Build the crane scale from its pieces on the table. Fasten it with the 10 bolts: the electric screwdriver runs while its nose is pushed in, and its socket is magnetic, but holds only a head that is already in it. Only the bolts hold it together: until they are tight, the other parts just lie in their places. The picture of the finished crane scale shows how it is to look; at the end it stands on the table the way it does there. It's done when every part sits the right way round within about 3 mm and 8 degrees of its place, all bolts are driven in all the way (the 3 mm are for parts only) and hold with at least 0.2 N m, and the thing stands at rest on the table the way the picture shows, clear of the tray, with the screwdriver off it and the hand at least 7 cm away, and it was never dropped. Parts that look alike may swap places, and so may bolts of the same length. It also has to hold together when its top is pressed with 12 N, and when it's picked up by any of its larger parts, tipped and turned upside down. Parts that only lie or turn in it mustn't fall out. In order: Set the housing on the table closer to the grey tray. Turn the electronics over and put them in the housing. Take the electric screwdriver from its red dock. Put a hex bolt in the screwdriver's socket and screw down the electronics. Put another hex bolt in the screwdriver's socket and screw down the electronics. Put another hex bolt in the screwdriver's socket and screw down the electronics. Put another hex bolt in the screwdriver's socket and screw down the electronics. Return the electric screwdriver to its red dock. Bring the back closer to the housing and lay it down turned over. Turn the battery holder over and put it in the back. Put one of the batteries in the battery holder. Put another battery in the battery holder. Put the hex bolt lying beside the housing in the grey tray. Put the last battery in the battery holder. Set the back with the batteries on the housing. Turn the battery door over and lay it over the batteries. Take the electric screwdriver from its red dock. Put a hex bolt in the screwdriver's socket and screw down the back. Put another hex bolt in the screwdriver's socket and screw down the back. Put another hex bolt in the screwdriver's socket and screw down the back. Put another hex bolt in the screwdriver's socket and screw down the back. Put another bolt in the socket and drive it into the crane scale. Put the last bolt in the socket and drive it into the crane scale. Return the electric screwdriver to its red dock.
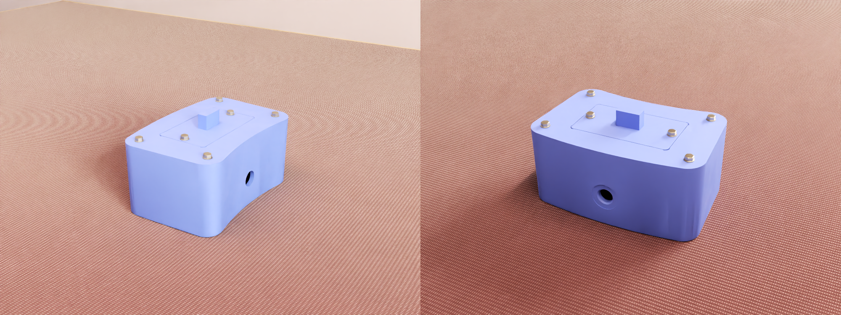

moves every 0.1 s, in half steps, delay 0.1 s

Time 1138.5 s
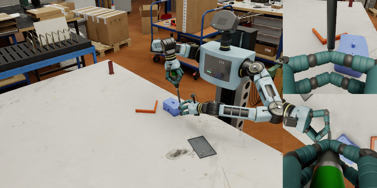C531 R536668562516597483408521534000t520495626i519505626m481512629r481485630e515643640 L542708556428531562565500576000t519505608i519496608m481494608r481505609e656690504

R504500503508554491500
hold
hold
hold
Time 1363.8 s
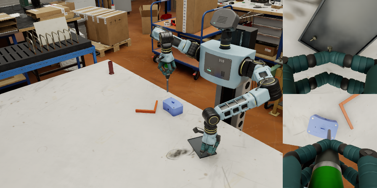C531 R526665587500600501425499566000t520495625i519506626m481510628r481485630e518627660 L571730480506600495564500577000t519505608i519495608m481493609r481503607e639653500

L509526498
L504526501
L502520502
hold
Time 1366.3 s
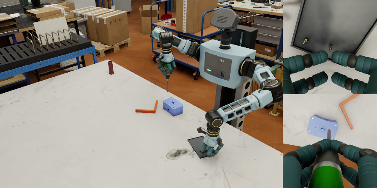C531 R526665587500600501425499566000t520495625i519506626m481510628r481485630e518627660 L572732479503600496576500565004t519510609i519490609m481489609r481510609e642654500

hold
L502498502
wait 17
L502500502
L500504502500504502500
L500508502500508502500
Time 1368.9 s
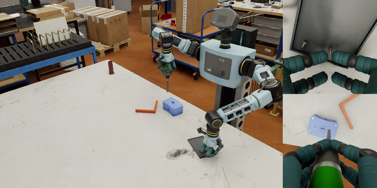C531 R526665587500600501425499566000t520495625i519506626m481510628r481485630e518626660 L572734480503600496579500561004t519510609i519490609m481489609r481510609e641654500

L502510502
L502508502
L502506502
hold
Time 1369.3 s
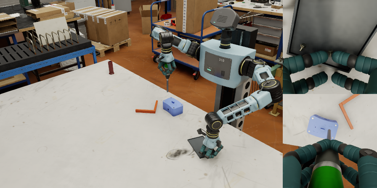C531 R526665587500600501425499566000t520495625i519506626m481510628r481485630e518626660 L571735480503600497580500561004t519510609i519490609m481489609r481510609e641655500

Lt500501500
hold
hold
Lt500501501i500499501
hold
hold
hold
L502502502
hold
hold
Lt500501502i500498502
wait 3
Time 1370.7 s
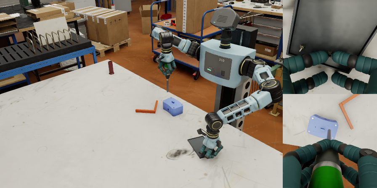C531 R526665587500600501425499566000t520495625i519506626m481510628r481485630e518626660 L571736480502600497579500561004t519510609i519490609m481489609r481510609e641655500

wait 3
Lt500502502
L500502500t500495501i500504501m500505500r500495501
Lt500495500i500505500r500495500
L500504498t500495500m500505500r500495500
Lt500499499i500501499m500502499r500498499
Lt500498498i500503498m500504497r500496497
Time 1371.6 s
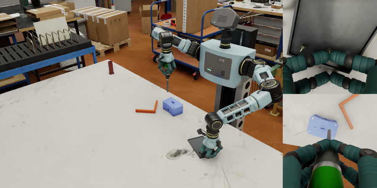C531 R526665587500600501425499566000t520495625i519506626m481510628r481485630e518626660 L571736480502600497579500561000t519506609i519493609m481493610r481507609e640655500

Lt500499499
hold
hold
hold
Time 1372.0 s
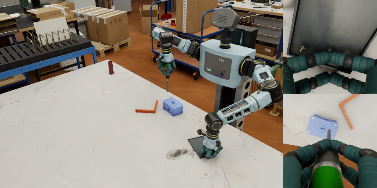C531 R526665587500600501425499566000t520495625i519506626m481510628r481485630e518626660 L571736480502600497579500561000t519505608i519494607m481494609r481506609e640655500

Lt500498500i500502499m500504497r500496497
hold
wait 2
Li500503499
hold
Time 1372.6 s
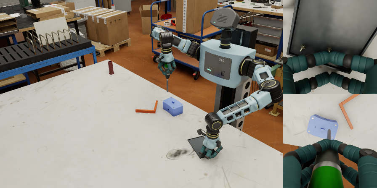C531 R526665587500600501425499566000t520495625i519506626m481510628r481485630e518626660 L571736480502600497580500561000t519504608i519494608m481494609r481506609e640655500

hold
Lt500499499
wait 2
L502494502
L502482500
L502472500
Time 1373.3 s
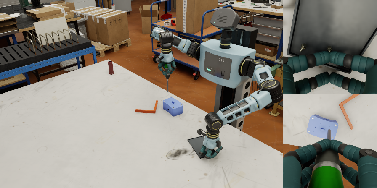C531 R526665587500600501425499566000t520495625i519506626m481510628r481485630e518626660 L571736480503600497579500561000t519505608i519495608m481494609r481506609e640655500

L502466502t500498499i500503498m500505497r500495497
L501470504t500497498i500504497m500506496
Li500505497r500494496
Lt500496497i500505496m500507495r500493495
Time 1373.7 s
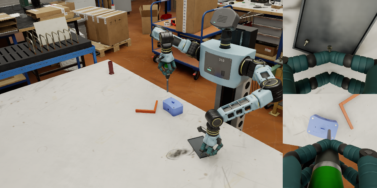C531 R526665587500600501425499566000t520495625i519506626m481510628r481485630e518626660 L571731480502600497579500561000t519505608i519495608m481494609r481506609e641654500

Li500506496
Li500506495m500508494r500492494
Lt500495497i500507495
Lt500495496i500508494m500509493r500491493
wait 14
L500492508502500502500
L499482518505500505500
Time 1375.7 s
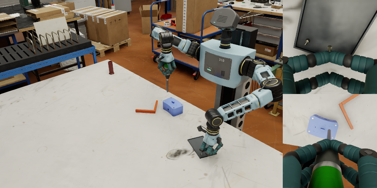C531 R526665587500600501425499566000t520495625i519506626m481510628r481485630e518626660 L571730480503600497579500561000t519504608i519495608m481494609r481505608e641653500

L494476533510498510500
L489474549517496516500
L484478560521494520500
L485480568522494521500
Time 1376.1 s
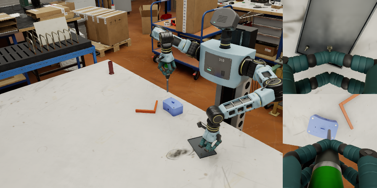C531 R526665587500600501425499566000t520495625i519506626m481510628r481485630e518626660 L570728484498600501579501561000t519504608i519495608m481494609r481505608e644653500

L484482570524494523500
L482482570524494523500
L484484570524494523500e525504499
L487484569524494521500
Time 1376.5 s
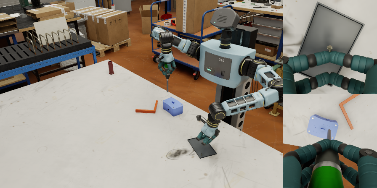C531 R526665587500600501425499566000t520495625i519506626m481510628r481485630e518626660 L567725495486598513577502564000t519504608i519495608m481494609r481505608e649654499

L487482569524494521500
L486480571526494523500
L484478570526494523500
L484480570526494523500
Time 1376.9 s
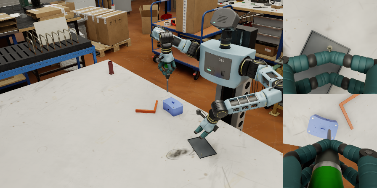C531 R526665587500600501425499566000t520495625i519506626m481510628r481485630e518627660 L564722507472592526574503567000t519504608i519495608m481494609r481505608e654655499

L485480568524494523500
L485482568524494523500
L485480568524494523500t500496497i500506495m500508494r500493494
L484482572524496523500t500498499i500503498m500505497r500496497
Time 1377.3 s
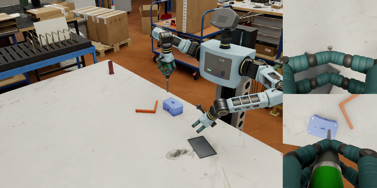C531 R526665587500600501425499566000t520495625i519506626m481510628r481485630e518627660 L561718518460584537571503570000t519504608i519496608m481494609r481505608e658657499

L484482570524496523500i500502499m500504498r500497498
L484482570524494523500
R505498493498500498500 L485480568524494523500m500504497
R511498476495500495500 L484480570524494523500i500502498
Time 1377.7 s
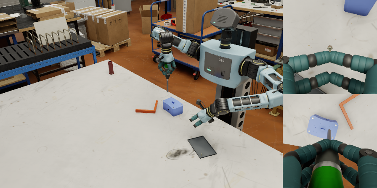C531 R526665587500600501425500566000t520495625i519506626m481510628r481485630e518627660 L558716530449573546569502573000t519504608i519495608m481494609r481506609e661659499

R518500459491500492500 L482482570524494523500r500496497e502514500
R523502443490500490500 L478486569526494523500
R528502438488500488500 L473492566526496523500
R531500435488500488500 L466496561524498525500t500499499
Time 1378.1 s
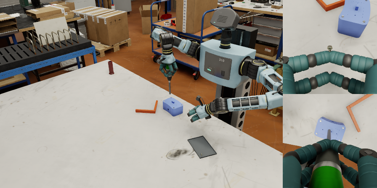C531 R529666580504600497425505566000t520495625i519506626m481510628r481485630e518627656 L554713541439559553566500575000t519504608i519495608m481494609r481506609e662662499

R531500435487500485500 L461498556522498525500
R529498434487500485500 L458498551522498525500
R526498438486502487500 L456498547522500525500
R527500444488502488500 L456500540520500524500e471576511
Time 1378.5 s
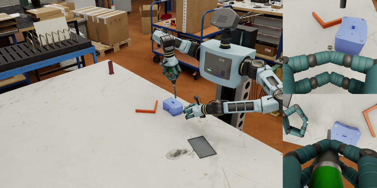C531 R534666569512599490426515565000t520495625i519506626m481510628r481485630e518628649 L548712550432544559565499576000t519504608i519495608m481494609r481506609e658668499

R522500458490500490500 L464500530517500520500
R515500474 L478500518
L490498510505498507500
hold
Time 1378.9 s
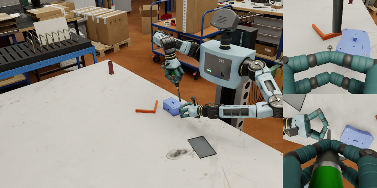C531 R536666562517598486427522564000t520495625i519506626m481510628r481485630e519630644 L542712554429533562566499575000t519504608i519495608m481494609r481506609e654678501

hold
hold
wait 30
Lt500498499
hold
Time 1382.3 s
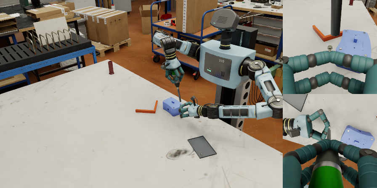C531 R537667562517597485427523564000t520495625i519506626m481510628r481485630e519630643 L542712554428531562565500576000t519504608i519495608m481494609r481506609e654679501

hold
hold
hold
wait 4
Lr500495497
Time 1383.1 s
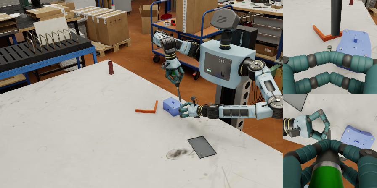C531 R537667562517597485427523564000t520495625i519506626m481510628r481485630e519630643 L542712554428531562565500576000t519504608i519495608m481494609r481506609e654679501

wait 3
Lm500505497
hold
L504494503
L507488507e504502501
L508482510
L504482509
L501486506
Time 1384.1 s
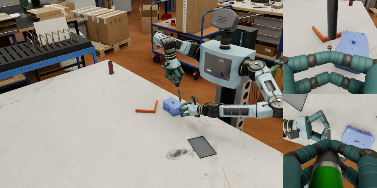C531 R537667562517597485427523564000t520495625i519506626m481510628r481485630e519630643 L543710555428531562565500576000t519504608i519495608m481494609r481506609e655678501

L501490504
hold
L502496502
hold
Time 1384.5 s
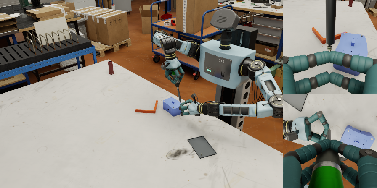C531 R537667562517597485427523564000t520495625i519506626m481510628r481485630e519630643 L543709556428531562565500576000t519504608i519495608m481494609r481506609e655678501

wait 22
R500498502
R500502502e502494498
R500504502
R502506502
R502506502
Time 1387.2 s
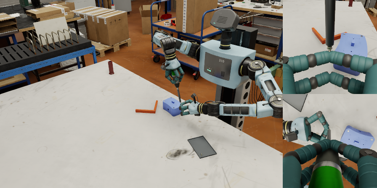C531 R537667562517597485427523564000t520495625i519506626m481510628r481485630e519629643 L543709556428531562565500576000t519504608i519495608m481494609r481506609e655678501

hold
hold
R504502501
Li500504498
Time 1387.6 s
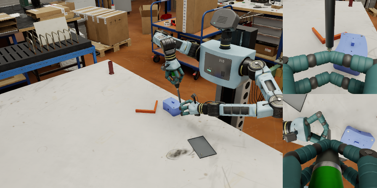C531 R537668562517597485427523564000t520496625i519506626m481510628r481485630e519629644 L543709556428531562565500576000t519504608i519495608m481494609r481506609e655678501

Lt500498498m500506496r500494496
R502498502 Lt500497498i500505497
Lt500496497m500507495r500493495
Li500506496
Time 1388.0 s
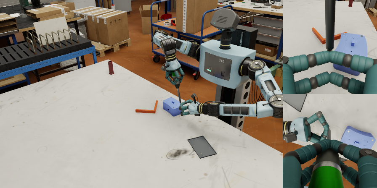C531 R537668562517597485427523564000t520495625i519506626m481510628r481485630e519629644 L543709556428531562565500576000t519504609i519495608m481494609r481505609e655678501

Lm500508494r500492494
Lt500495496i500507495m500509494
Li500508494m500509493r500491493
Lm500510493
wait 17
R502498500500496502500
R502498500495474505500
R502498498490450508500
R502498500488430510500
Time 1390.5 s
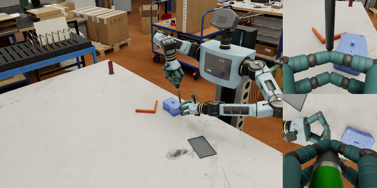C531 R537668562517597485424522561000t520495625i519506626m481510628r481485630e519630643 L543709556428531562565500576000t519504609i519495608m481495609r481505609e655678501

R502498502488422512500
R502498502485420513500 Lt500494495
R501500504485420513500
R499498504485420513500
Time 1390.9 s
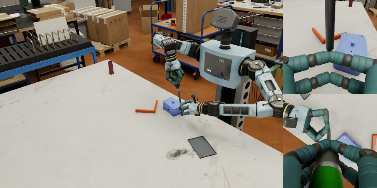C531 R536669562517598485405520525000t520495625i519506626m481510628r481485630e518632642 L543709556428531562565500576000t519504609i519495608m481495609r481505609e655678501

R497498504488420512500e497510493
R498498502488420512500 Lr500490493e500510502
R500498500490432510500
R502498500497474506500
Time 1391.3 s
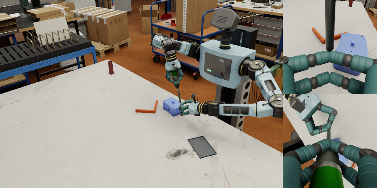C531 R536669562517597485403514480000t520495625i519506626m481510628r481485630e517634641 L543709556428531562565500576000t519504609i519495609m481495609r481505609e654678501

R502498502504522499500
R501498504510558492500
R501498504512574490500e503484505
R501496504514580489500
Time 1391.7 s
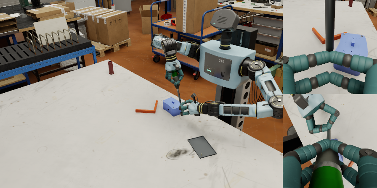C531 R536669561517597485403513478000t520495625i519506626m481510628r481485630e517635641 L543709556428531562565500576000t519504609i519495609m481495609r481505609e655678501

R501496504514580489500
R501496504514580489500 Li500509493
R501496506514580489500
R501496504514580489500
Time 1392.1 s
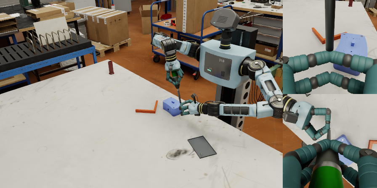C531 R536669562517597485404520518000t520495625i519506626m481510628r481485630e518632642 L543709556428531562565500576000t519504609i519495609m481495609r481505609e655678501

R501496504514576489500
R501496504510554492500e507486503
hold
hold
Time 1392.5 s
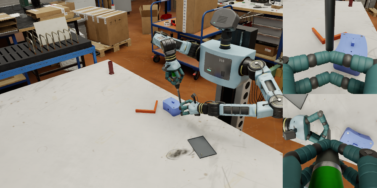C531 R537669562517597485424523561000t520495625i519506626m481510628r481485630e518631643 L543709556428531562565500576000t519504609i519495609m481495609r481505609e655678501

hold
hold
hold
hold
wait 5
